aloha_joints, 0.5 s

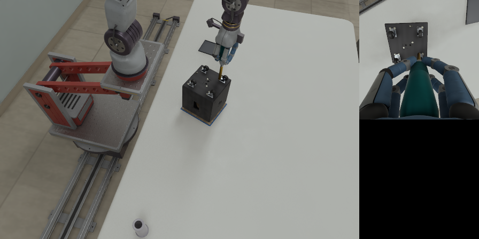R joints 6 6 112 1 63 -76, 731 -45 296, -2 1 -100, 35 94 1, 9, tips 20 -12 145, 18 13 146, -18 6 143, -18 -6 143. Torso joints 355. Base. Camera 764 -795 1001, -14 52 -84, 96 27 0
[0.112, 0.113, 1.955, 0.017, 1.093, -1.326, 0.07, 0.020, -0.012, 0.145, 0.018, 0.013, 0.146, -0.018, 0.006, 0.143, -0.018, -0.006, 0.143, 0.355, 0.000, 0.000, 0.000]

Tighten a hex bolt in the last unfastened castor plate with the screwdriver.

[0.112, 0.116, 1.964, 0.015, 1.082, -1.325, 0.00, 0.018, -0.002, 0.140, 0.018, -0.004, 0.137, -0.018, -0.006, 0.137, -0.018, 0.005, 0.137, 0.355, 0.000, 0.000, 0.000]
